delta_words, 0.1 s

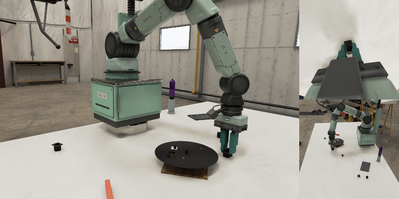R 275 300 699, 0 100 -1, 64 -1 -76, 21. Camera 1091, 0 19 98, 100 -2 0

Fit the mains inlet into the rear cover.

R left 2 up 10 cw 2 close 21
